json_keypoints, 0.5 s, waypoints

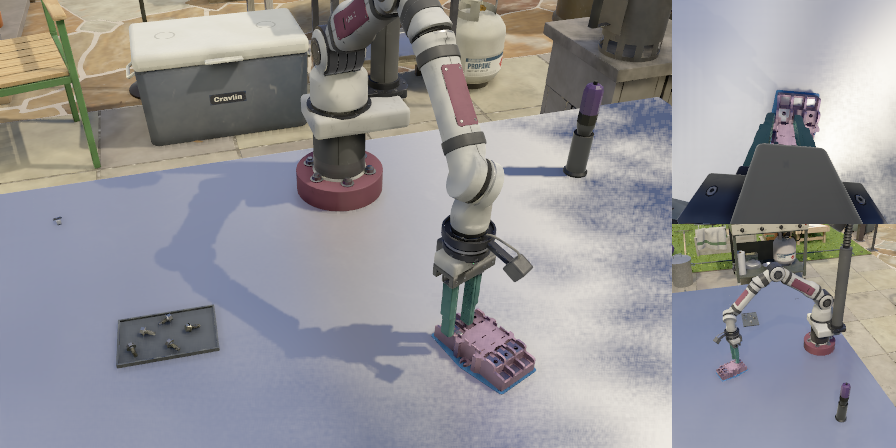R 457 49 48, 0 1 -100, -36 93 1, 28. Camera 1089 -298 744, -78 21 -59, 27 96 -1
{"arm": {"points": [457.6, 47.8, 168.1, 465.7, 26.8, 47.8, 448.5, 71.6, 48.4]}}

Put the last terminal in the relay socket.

{"arm": {"points": [457.6, 47.8, 168.2, 464.9, 28.8, 48.0, 449.2, 69.7, 48.5]}}
